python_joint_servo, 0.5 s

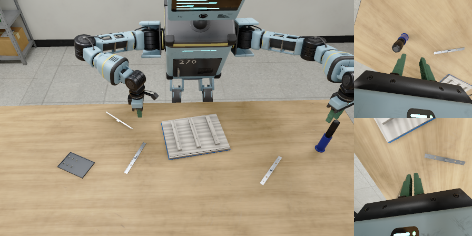R joints 143 65 -117 125 -85 81 -31, 416 -304 914, 0 0 -100, 100 -2 0, 7. L joints 135 58 -97 59 94 -100 26, 566 549 1012, 0 0 -100, 43 -90 0, 36. Torso joints 383. Base. Camera 1347 -164 1871, -68 3 -73, 4 100 0
right.servo_j([2.495, 1.131, -2.036, 2.178, -1.476, 1.406, -0.549])
right.gripper.move(0.007)
left.servo_j([2.355, 1.020, -1.701, 1.031, 1.634, -1.737, 0.452])
left.gripper.move(0.036)
torso.move(0.383)
base.move(0.000, 0.000, 0.000)

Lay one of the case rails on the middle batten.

right.servo_j([2.538, 1.131, -2.054, 2.181, -1.456, 1.409, -0.552])
right.gripper.move(0.008)
left.servo_j([2.330, 0.856, -1.783, 1.101, 1.720, -1.621, 1.574])
left.gripper.move(0.034)
torso.move(0.376)
